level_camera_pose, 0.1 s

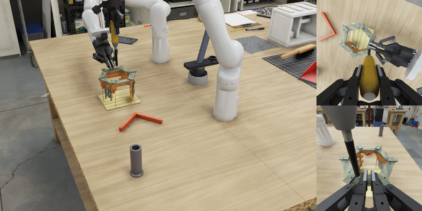R -224 675 1513, 40 41 -82, -90 0 -45, 7. L -194 507 1508, 0 100 1, -67 0 75, 30. Camera 827, 0 51 86, 100 0 0
R444669628540541418410500455007 L452627627500600501433500575030

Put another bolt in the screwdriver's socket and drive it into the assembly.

R444669628540541418410500455008 L452626627500600501433499575000
